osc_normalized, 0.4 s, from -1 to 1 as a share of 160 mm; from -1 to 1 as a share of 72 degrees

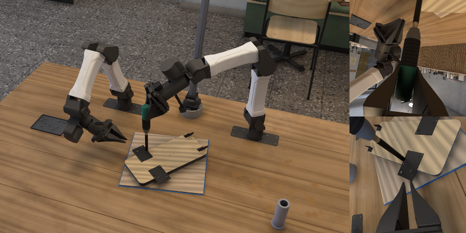R 351 -169 89, -20 72 -67, 94 -5 -34, 10. L 327 -77 217, 49 -69 -52, 82 58 0, 30. Camera 1355 363 1150, -73 -24 -64, -32 95 1

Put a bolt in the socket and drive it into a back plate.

[0.000, 0.000, 0.000, 0.000, 0.000, 0.000, 0.72, 0.000, -0.010, -0.030, 0.007, 0.002, -0.002, 0.47]
